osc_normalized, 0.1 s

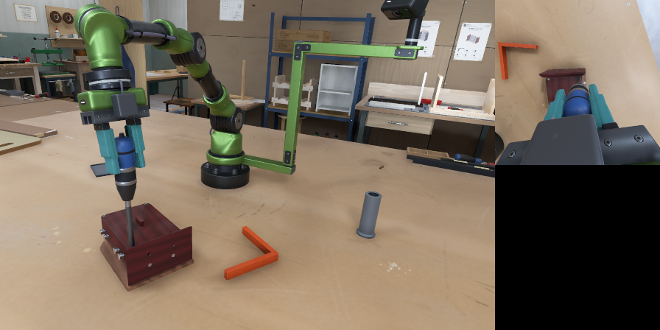R 543 105 249, 6 21 -98, 96 -28 0, 36. Camera 928 512 450, -85 -39 -35, -44 90 5

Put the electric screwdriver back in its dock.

[0.001, 0.001, 0.038, 0.000, 0.000, 0.000, 0.45]
